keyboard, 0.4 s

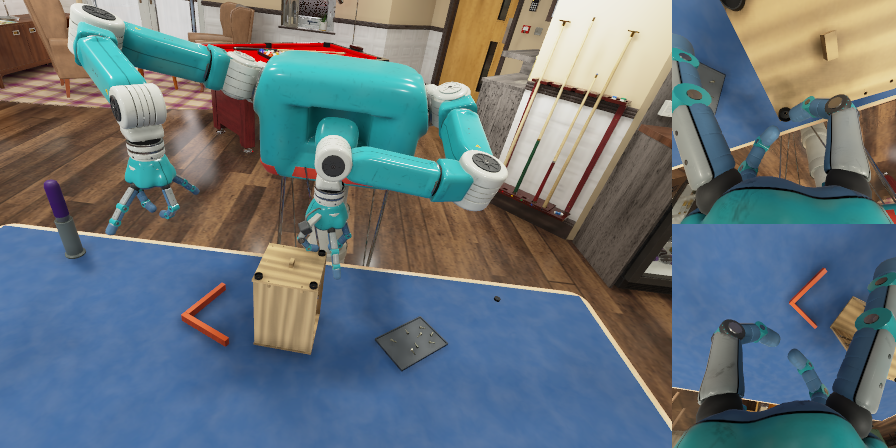R -308 427 622, 0 100 0, 87 0 -50, 17, tips 0 -15 111, 96 0 109, 0 15 111, -96 0 109. L 25 490 633, 0 100 0, -95 0 -30, 20, tips 0 17 111, 96 0 108, 0 -16 111, -96 0 108. Base. Camera 695, 6 55 83, 99 -11 0

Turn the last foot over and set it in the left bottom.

L> d47 r25 w10 q9 z4
